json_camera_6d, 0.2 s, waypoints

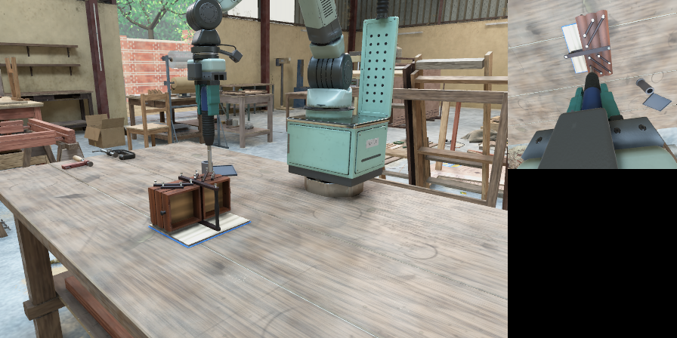R -115 -149 936, 1 97 25, -71 -17 69, 31. Camera 389, -1 -97 -26
{"arm": {"position": [-0.115, -0.149, 0.936], "rotation": [-0.706, 0.189, -0.682, -0.708, -0.170, 0.686], "gripper": 0.031}}

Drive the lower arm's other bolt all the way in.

{"arm": {"position": [-0.123, -0.151, 0.938], "rotation": [-0.697, 0.191, -0.691, -0.717, -0.168, 0.677], "gripper": 0.000}}
